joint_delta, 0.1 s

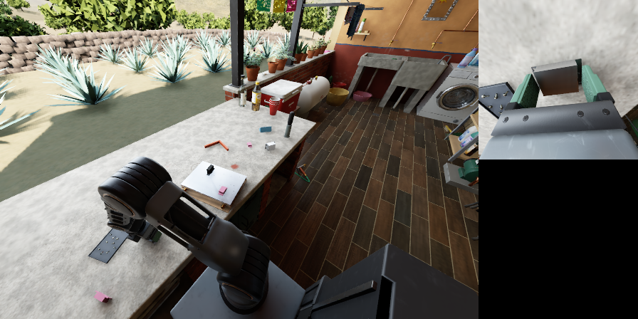R joints -19 41 106 -15 33 100, 488 123 24, 5 -13 -99, -93 -37 0, 75. Torso joints 458. Base. Head -50 42. Camera -6 102 733, 48 -57 -67, -77 -64 0

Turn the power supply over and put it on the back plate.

R530507493624495366500 E501500
